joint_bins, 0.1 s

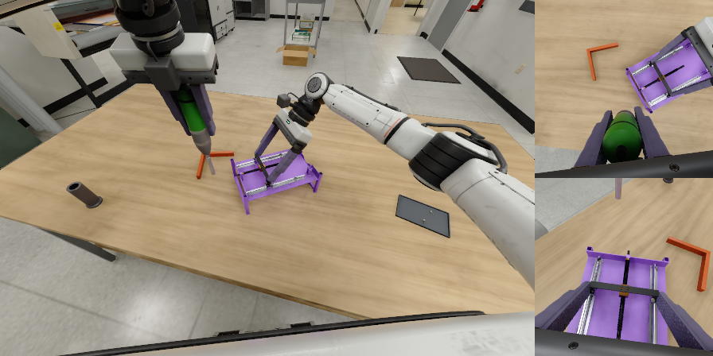R joints 74 19 -69 56 102 -83 -74, 560 -37 118, -16 55 -82, 96 27 -1, 112. L joints 109 29 -86 95 -83 96 -118, 495 106 308, 22 -2 -98, -9 -100 0, 36. Torso joints 334. Base. Head -5 50. Camera 147 -7 539, 64 -6 -76, -9 -100 0

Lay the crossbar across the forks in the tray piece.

128 128 128 129 128 128 128 202 128 128 128 128 128 128 128 0 128 128 128 128 128 128
